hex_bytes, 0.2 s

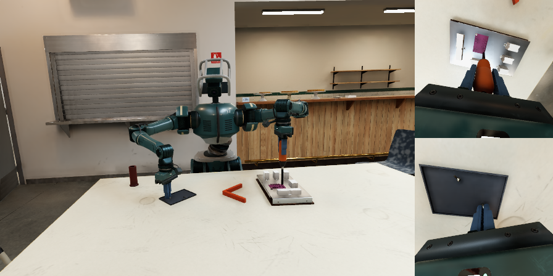R -199 452 1045, 0 100 0, -46 0 -89, 2. L 337 270 1083, 0 100 0, -1 0 100, 34. Base. Camera 467, -1 18 98, 100 4 0

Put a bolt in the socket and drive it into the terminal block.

800800800800800800FFF800800800800800800FF0800800800
